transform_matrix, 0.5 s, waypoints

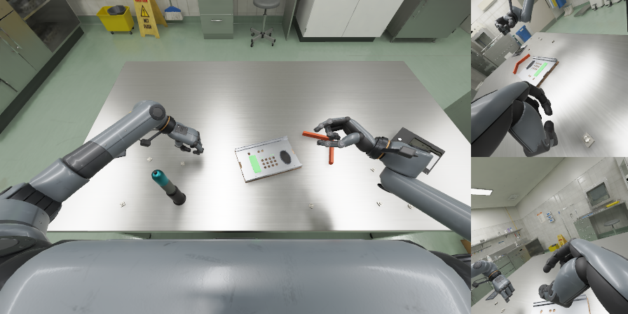R 440 -259 216, 0 94 -34, 97 9 24, 11, tips 17 27 123, 25 66 125, 6 44 75, -13 40 67. L 492 172 44, 0 -1 -100, 8 100 -1, 1, tips 17 -34 107, 25 -60 108, 6 -44 75, -13 -40 67. Base. Head 0 60. Camera 117 0 648, 50 0 -87, 0 -100 0
right matrix: -0.260 0.966 -0.001 0.440 0.332 0.090 0.939 -0.259 0.907 0.244 -0.344 0.216; gripper: 0.011; thumb: 0.017 0.027 0.123; index: 0.025 0.066 0.125; middle: 0.006 0.044 0.075; ring: -0.013 0.040 0.067
left matrix: -0.997 0.078 0.001 0.492 0.078 0.997 -0.011 0.172 -0.002 -0.011 -1.000 0.044; gripper: 0.001; thumb: 0.017 -0.034 0.107; index: 0.025 -0.060 0.108; middle: 0.006 -0.044 0.075; ring: -0.013 -0.040 0.067
base: 0.000 0.000 0.000
head: -0.002 1.046

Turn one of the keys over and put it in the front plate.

right matrix: -0.260 0.966 -0.001 0.440 0.332 0.090 0.939 -0.259 0.907 0.243 -0.344 0.216
left matrix: -0.803 0.596 -0.001 0.466 0.596 0.803 -0.013 0.209 -0.007 -0.011 -1.000 0.028; gripper: 0.002; thumb: 0.017 -0.034 0.108; index: 0.025 -0.059 0.109
head: -0.004 1.046
